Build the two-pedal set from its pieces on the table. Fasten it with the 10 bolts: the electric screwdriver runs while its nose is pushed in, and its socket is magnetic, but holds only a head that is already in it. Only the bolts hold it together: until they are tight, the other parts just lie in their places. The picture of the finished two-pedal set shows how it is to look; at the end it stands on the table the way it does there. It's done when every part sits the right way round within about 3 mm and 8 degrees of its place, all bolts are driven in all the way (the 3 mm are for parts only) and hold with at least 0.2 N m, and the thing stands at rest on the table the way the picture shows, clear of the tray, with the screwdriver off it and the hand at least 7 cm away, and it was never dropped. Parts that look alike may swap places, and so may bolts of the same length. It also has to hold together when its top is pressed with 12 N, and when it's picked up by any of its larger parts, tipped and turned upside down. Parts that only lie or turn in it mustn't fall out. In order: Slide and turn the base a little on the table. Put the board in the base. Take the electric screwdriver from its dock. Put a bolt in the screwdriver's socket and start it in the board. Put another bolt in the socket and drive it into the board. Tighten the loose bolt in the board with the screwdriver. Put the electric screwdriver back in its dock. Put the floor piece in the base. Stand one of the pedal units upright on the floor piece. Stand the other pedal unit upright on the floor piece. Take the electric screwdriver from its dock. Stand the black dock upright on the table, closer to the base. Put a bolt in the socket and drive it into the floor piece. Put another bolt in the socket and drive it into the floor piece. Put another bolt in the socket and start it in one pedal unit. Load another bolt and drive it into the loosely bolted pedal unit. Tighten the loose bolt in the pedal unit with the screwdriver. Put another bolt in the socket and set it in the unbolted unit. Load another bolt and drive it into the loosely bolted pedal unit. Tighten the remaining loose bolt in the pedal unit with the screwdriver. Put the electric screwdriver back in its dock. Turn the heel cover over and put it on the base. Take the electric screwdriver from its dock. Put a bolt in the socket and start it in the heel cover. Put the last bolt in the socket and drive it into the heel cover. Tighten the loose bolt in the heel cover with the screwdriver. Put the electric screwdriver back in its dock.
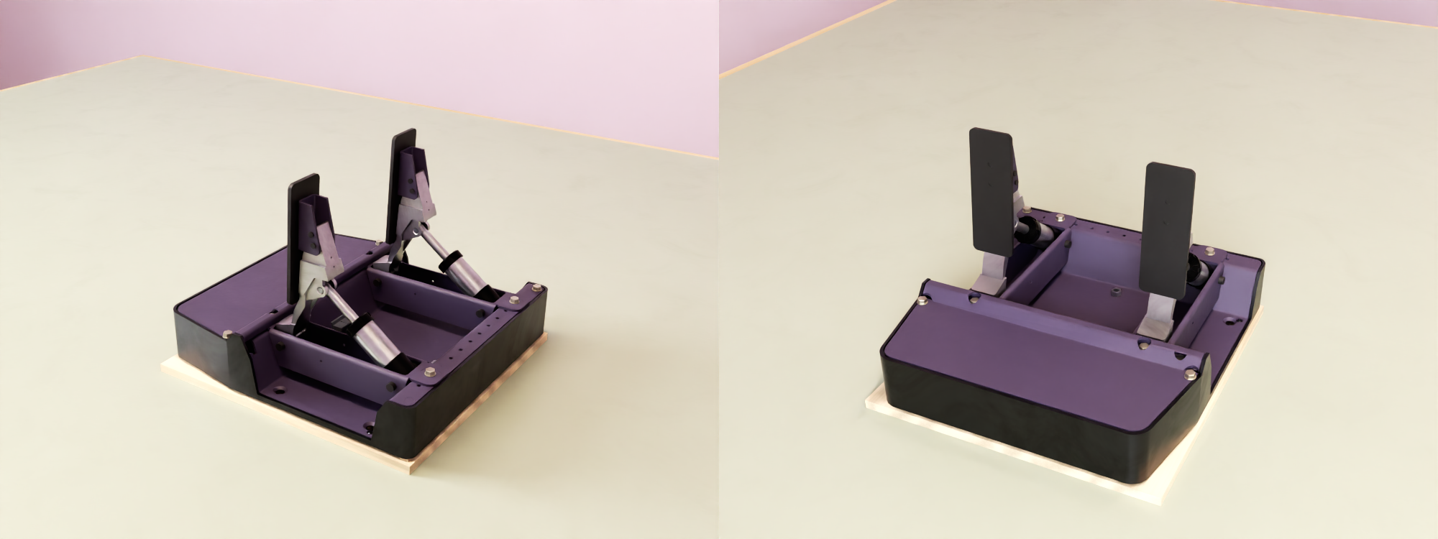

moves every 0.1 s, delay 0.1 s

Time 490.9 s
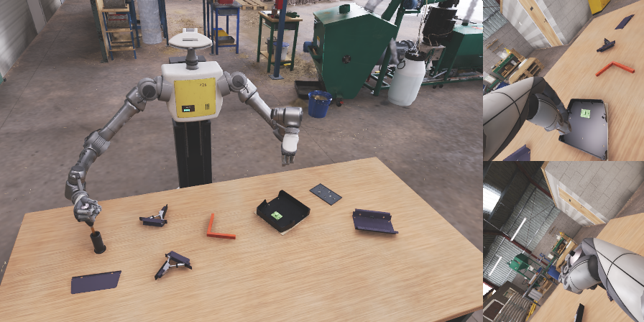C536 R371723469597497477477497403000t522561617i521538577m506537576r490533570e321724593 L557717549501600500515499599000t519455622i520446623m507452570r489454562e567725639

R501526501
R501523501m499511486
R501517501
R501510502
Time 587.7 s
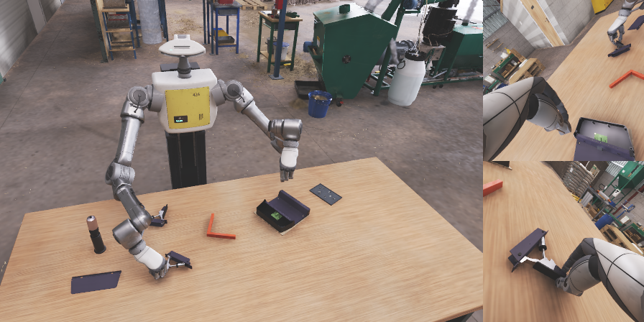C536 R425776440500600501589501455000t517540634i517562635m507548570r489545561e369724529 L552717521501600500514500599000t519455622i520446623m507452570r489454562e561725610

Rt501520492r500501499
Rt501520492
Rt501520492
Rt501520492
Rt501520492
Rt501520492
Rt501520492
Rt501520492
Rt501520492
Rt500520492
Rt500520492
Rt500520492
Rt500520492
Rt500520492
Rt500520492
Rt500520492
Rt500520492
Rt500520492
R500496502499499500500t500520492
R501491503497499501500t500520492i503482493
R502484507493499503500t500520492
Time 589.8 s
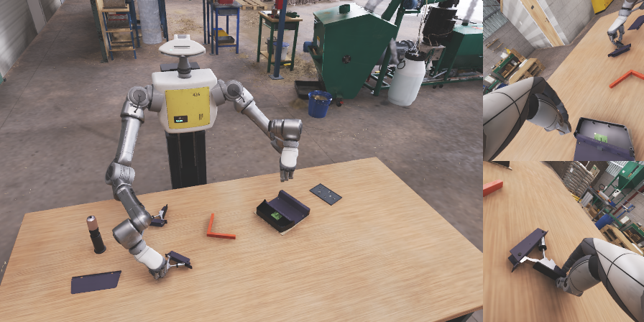C536 R426776440500600501589500455000t517540634i517562635m507549568r489546560e369724529 L552717521501600500514500599000t519455622i520446623m507452570r489454562e561725610

R504476511489499504500t500520492
R506471516487499505500t500520492
R508468520485500506500t500520492
R510470522484500507500t500520492
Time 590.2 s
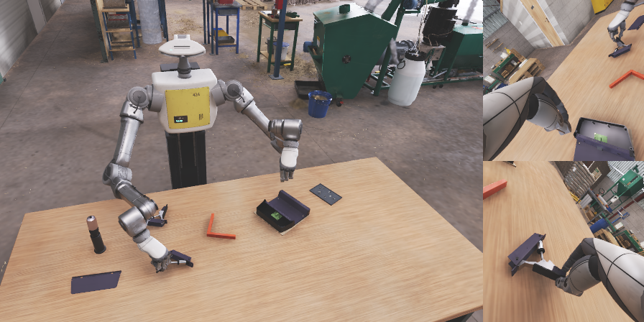C536 R427767444494599487590500456000t517540634i517562635m507549568r489546560e364728534 L552717521501600500514499599000t519455622i520446623m507452570r489454562e561725610

R511475524485500507500t499520492
R511481524485499507500t499520492
R510485523484499507500t499520492
R509489522484500508500t499520492
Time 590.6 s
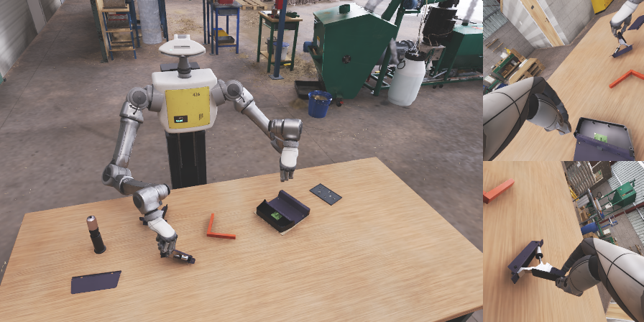C536 R432755453482591462590500457000t517540634i517561635m507549568r489546560e360735542 L552717521501600500514499599000t519455622i520446623m507452570r489454562e561725610

R509492521484500508500t499520492
R509495519484500508500t499520492
R508498519484500508500t499520492
R508500518484500508500t499520492
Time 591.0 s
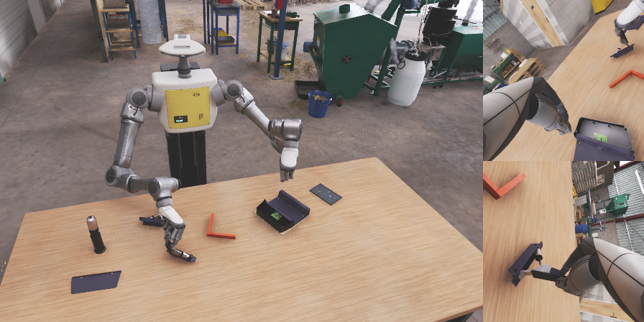C536 R436752460473578444590500456000t517540634i517561635m507549568r489546560e361740546 L552717521501600500514499599000t519455622i520446623m507452570r489454562e561725610

R508501518483500507500t499520492
R507502517484500507500t499520492
R506503516487500507500t499520492
R504502511490500505500t499520492
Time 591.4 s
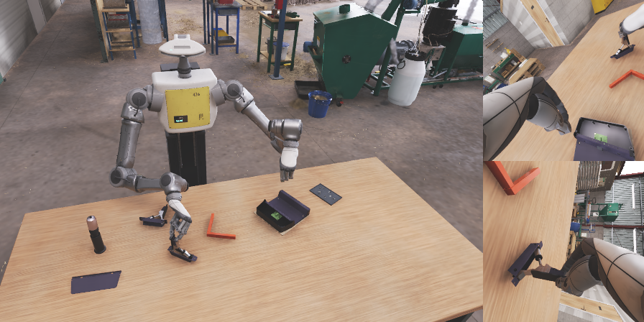C536 R439751466465560428590500456000t517540634i517561635m507549568r489546560e363745553 L552717521501600500514500599000t519455622i520446623m507452570r489454562e561725610

R502501508493500503500t499520492
Rt499520492
R500500502t499520492
Rt499520492
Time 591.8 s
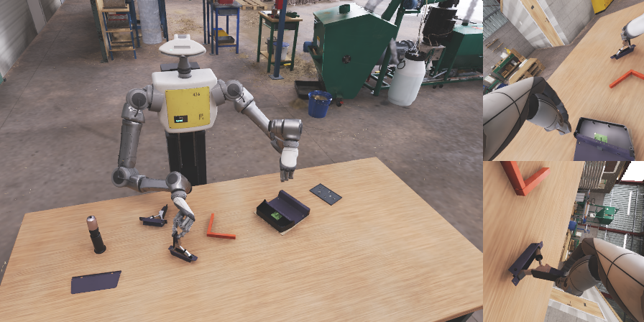C536 R440752470461550422590501456000t517540634i517561635m507549568r489546560e364747556 L552717521501600500514500599000t519455622i520446623m507452570r489454562e561725610

Rt499520492
Rt499520492
Rt499520492
Rt499520492
Rt499520492
Rt498520492
Rt498520491
Rt498520491
Rt498521492
Rt498521492
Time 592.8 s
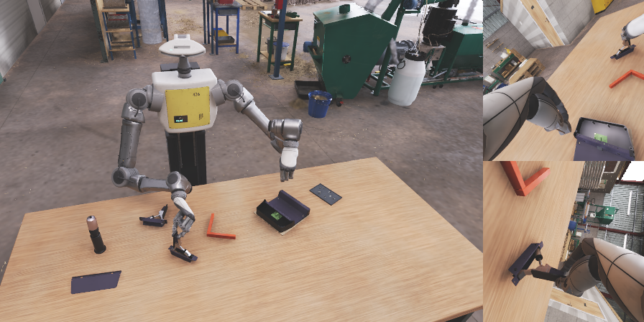C536 R441752470461550422590501456000t517540633i517561634m507549568r489546560e364747556 L552717521501600500514500599000t519455622i520446623m507452570r489454562e561725610

Rt498521492
Rt498521492
Rt498521492
Rt498521492
Rt498521492
Rt498521491
Rt498521491
Rt498521492
Rt498521492
Rt498521492
R499500500t498515495i502488496
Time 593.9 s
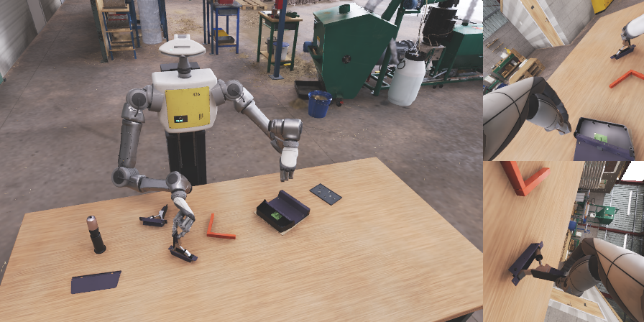C536 R441752470461550422590501456000t517540634i517561635m507549568r489546560e364747556 L552717521501600500514500599000t519455622i520446623m507452570r489454562e561725610

Rt500504499i501497499
Rt500500499i500501500
Rt500500499
Rt500500499i500502500
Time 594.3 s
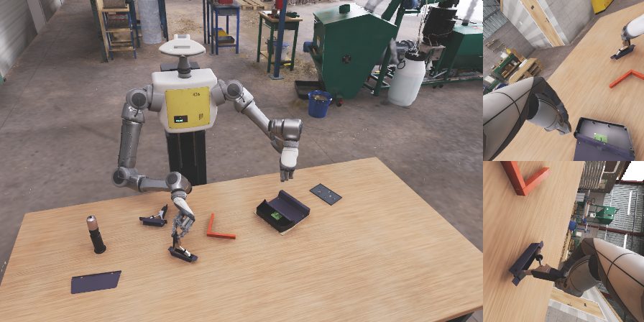C536 R440752469461550422590501456001t516538634i518561635m507549568r489546560e364747556 L552717521501600500514500599000t519455622i520446623m507452570r489454562e561725610

hold
Rt500498500i499504500
Rt499493500i499509500m500500502r500499504
Rt498488500i499512500m500498507r500499506
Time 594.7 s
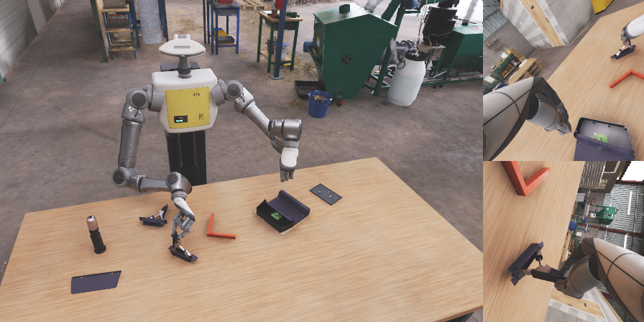C536 R441752469461550422590501456005t516535634i517565635m507549568r489546560e364747556 L552717521501600500514500599000t519455622i520446623m507452570r489454562e561725610

Rt497485500i499512501m500499504r500499506
Rt499491500m499499507r500499506
Rt500497500m499500506r500499505
Rt500501500m500500502r500499504
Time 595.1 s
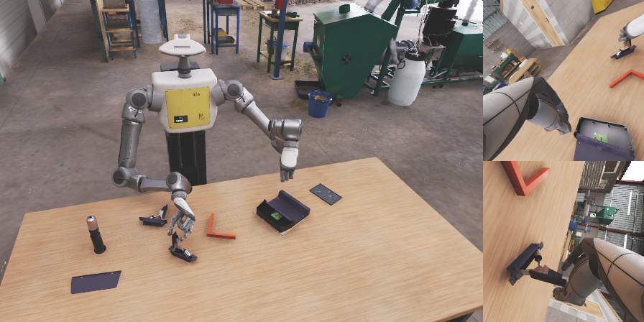C536 R441752469461550422590501456025t514521634i516578635m507547576r489544568e364747556 L552717521501600500514500599000t519455622i520446623m507452570r489454562e561725610

Rm500500502
Rm500500502
hold
hold
hold
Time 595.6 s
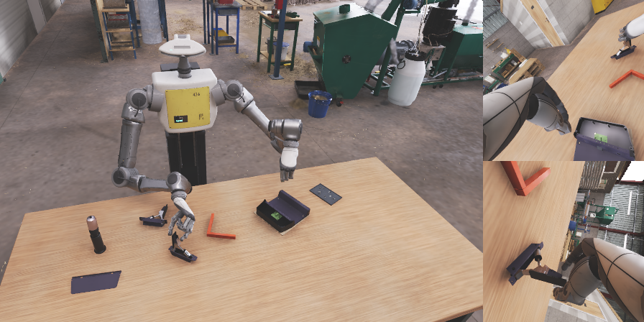C536 R441752469461550422590501456024t514522634i516579636m507547580r489544571e364747556 L552717521501600500514500599000t519455622i520446623m507452570r489454562e561725610

Rm500500501
hold
R499499501
R500498502
R501496505
R504493510
R505491513
R505490515
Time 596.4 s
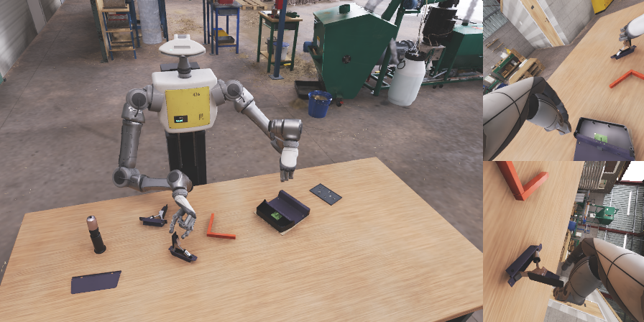C536 R442750473462550422590501456024t514522634i516579636m507547580r489544571e365748557 L552717521501600500514500599000t519455622i520446623m507452570r489454562e561725610

R505491515
R504493511
R502495507
R501497504
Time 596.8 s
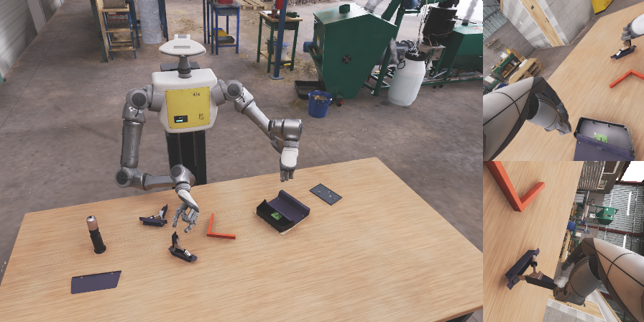C536 R444747477462550422590501456024t514522634i516579636m507547580r489544571e367749558 L552717521501600500514500599000t519455622i520446623m507452570r489454562e561725610

hold
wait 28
Lt500499500i500498502m500501503r500501501
Lt496514510i497479512m499502520r500506511
Lt493532514i501462515m498480551r499498543
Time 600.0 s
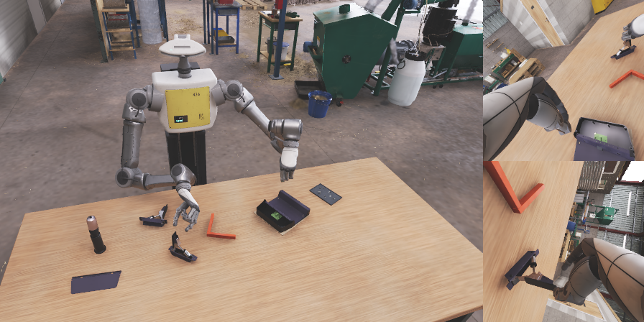C536 R445747478461550422590501456024t514522634i516579636m507547580r489544571e367749558 L552717521501600500514500599000t519455622i520446623m507452571r489454562e561725610

Lt492546509i504452508m499444558r498462565
Lt494539501i503467500m499441540r499431553
Lt496524498i505483498m501462512r501438523
Li503494499m501483500
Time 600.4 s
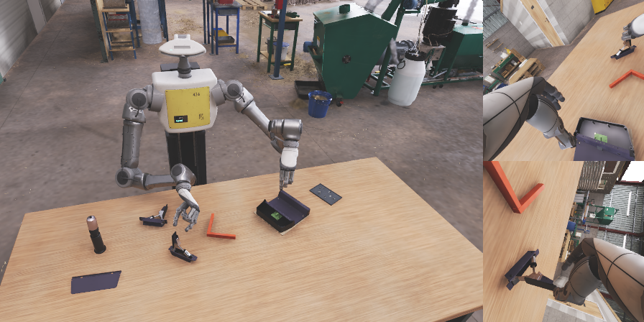C536 R445747478461550422590501456024t514522634i516579636m507547580r489544571e367749558 L552717521501600500514500599082t510499635i522395636m505406635r487422630e561725610

Li503496499m501490499r501488498
Lt500502500
hold
hold
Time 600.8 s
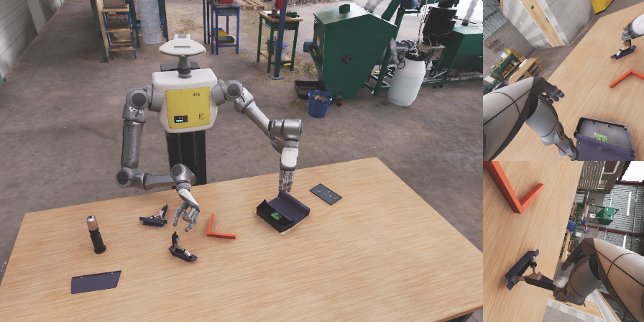C536 R445747478461550422590501456024t514522634i516579636m507547580r489544571e367749558 L552717521501600500514500599104t509510633i525388635m506388635r489387631e561725610

hold
R497498500501500499500 L495500499
R495497499502500498500 L491502496500501500500i500503501m500501500r500501500
R490495495505501497500 L481507490500502501500t501496501i500507501m500505500r500504500
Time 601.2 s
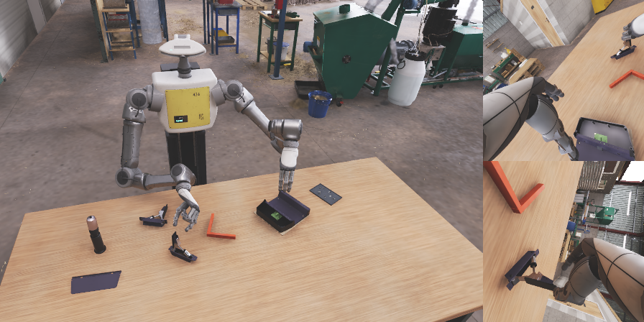C536 R445747478462551423590501456024t514522634i516579636m507547580r489544571e367749558 L552717521501600500514500599104t509510633i525387635m506387635r489387631e561725610

R485493491509502495500 L472512485500502501500t501493501i500510501m500508500r500508500
R479490488512502493500 L464515481500502501500t502490501i500510500m500510500r500510500
R476488488514502491500 L458517478500503502500t501492500i500509499m500510500r500510500
R475487487515503490500 L455518476500504502500i500510499m500510500r500510500
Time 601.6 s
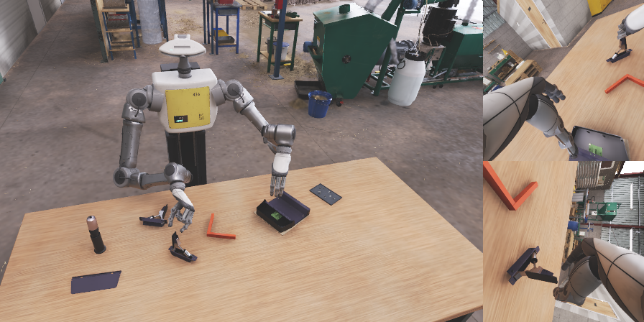C536 R439745474464562430589499454024t514522634i516579636m507547580r489544571e365747556 L541722515499600501517499599091t510504634i525398636m506395635r489395631e556728605

R475486486516504490500 L455518474500504502500t500501499i500510500m500511500r500510500
R475487485516504491500 L455518474500504502500t498512498i500510500m500511500r500511500
R475487486515503491500 L454520474500504502500i500510500m500511500r500511500e471509477
R474487486515503491500 L454520475500503502500i500505500m500510500r500511500
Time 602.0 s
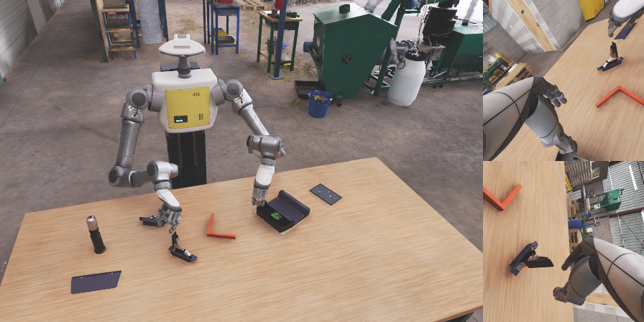C536 R429740469472580447586497450024t514522634i516579636m507547580r489544571e361743551 L522730505496600502523499597077t510503634i525411635m506409635r489408631e547731597

R475486486515504491500 L455520476500503502500i500505500m500505500r500505500
R475487486516504491500 L457520476500504502500t500497501i500501500m500499500r500503500
R476488486516504491500 L458519475500504502500t500491502i500503500m500499500
R476488486515504491500 L457519475500503503500t500491502
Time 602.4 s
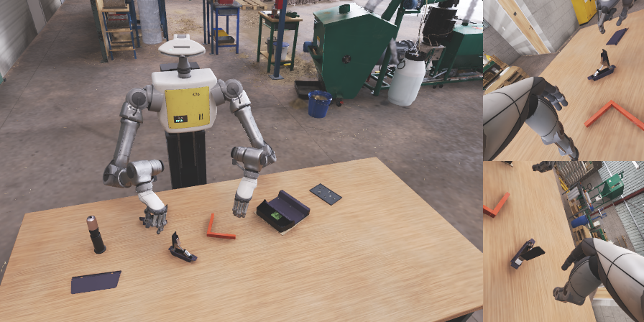C536 R418736464482593467583497445024t514522634i516579636m507547580r489544571e357738545 L503739494494600504528498596075t509509633i525418635m506417635r489418631e535734588

R475487486515504492500 L457518475499503503500t500494501i500502500m500502500
R477487488514503492500 L456518476499503502500t499497500i500502500
R480489489512503493500 L456517476499504502500t499498500
R485493492509503495500 L456518475499504502500t499498500m500501500e486487478
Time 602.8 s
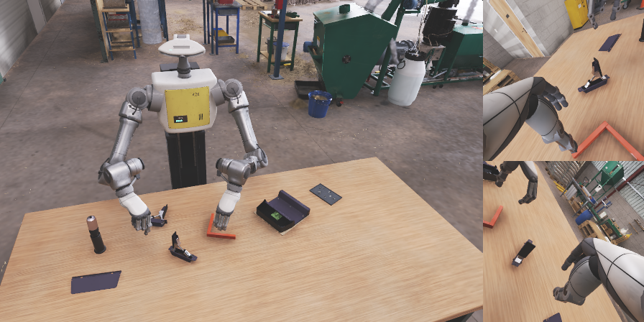C536 R409732459494599489580498440024t514522634i516579636m507547580r489544571e355732539 L484747484491599505533498595065t510500635i525421635m506418635r489418631e523734581

R490495495506502497500 L457518475499503502500t499499500i500501500m500501500e495479476
R495496498503501499500 L459518474500503503500t499499500e494476474
L458518474500503503500t499499500i500501500m500501500e489473472
R500499501500500500500 L461519476499503503500t499499500e482478475
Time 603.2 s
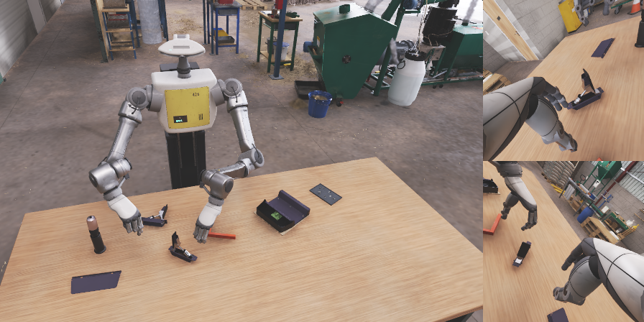C536 R404730457499600499578500438024t514522634i516579636m507547580r489544571e354728537 L462756472488599508539498592062t510498635i525422635m506419635r489418631e516724568

L465519480499503503500t499499500
L472521486t499499500
L480521492499501502500t499499500m500501500
L490518497t499499500
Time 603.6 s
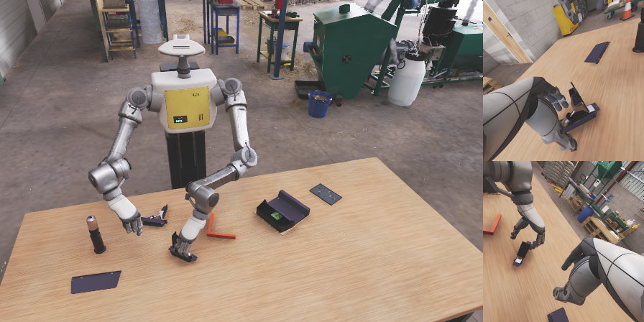C536 R404730457500600499578500438024t514522634i516579636m507547580r489544571e354728537 L448766465486599509542498591060t511498636i525423635m506420635r489418631e505720562

L497513501t499499499
L500508502t499499499
Lt499500500
Lt499499500m500501500
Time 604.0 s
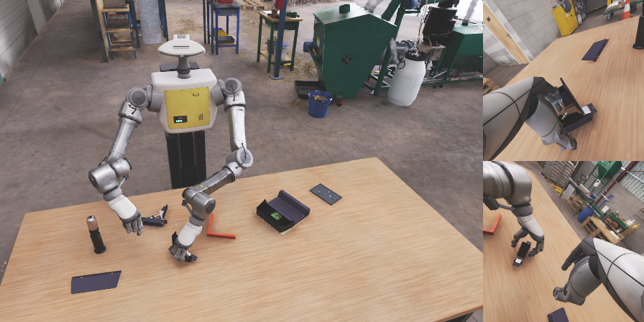C536 R404730457499600499578500438024t514522634i516579636m507547580r489544571e354728537 L446771464485599508543499591059t511496635i525423635m506421635r489418631e504721563

Lt499498500
Lt499498500
Lt499499500
Lt499500500
Lt499500500
Lt499500500
Lt499500500
Lt499500499
Lt499500499
Lt499500500
Lt499498500
Lt499498500
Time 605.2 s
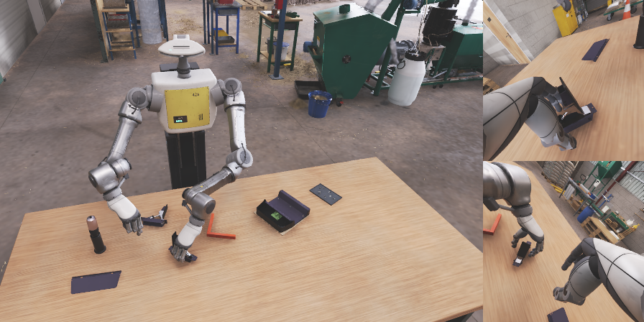C536 R404730457500600499578500438024t514522634i516579636m507547580r489544571e354728537 L446771464485599508542499591057t511495635i525423635m506421635r489418631e503721563

Lt499498500
Lt499499500
Lt499500500
Lt499500500
Lt499500500
Lt499500500
Lt499500500
Lt499500500
Lt499500500
Lt499500500
L501499502t499499500
L501501502t499499500
L501505503t499499500
L501510504t499500499
L501513504t499500499
